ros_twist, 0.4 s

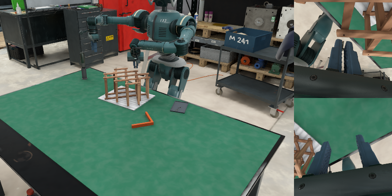R 441 -340 280, 1 0 -100, -35 -94 0, 46. L 361 10 207, -36 -32 -88, 66 -75 0, 6. Base. Camera 1646 1192 821, -69 -58 -44, -64 76 1

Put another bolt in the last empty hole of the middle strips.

right_twist: {linear: {x: 0.000, y: 0.000, z: 0.000}, angular: {x: 0.00, y: 0.00, z: 0.00}}
right_gripper: {position: 0.046}
left_twist: {linear: {x: 0.004, y: 0.003, z: -0.016}, angular: {x: 0.03, y: 0.02, z: 0.00}}
left_gripper: {position: 0.000}
cmd_vel: {linear: {x: 0.000, y: 0.000}, angular: {z: 0.000}}
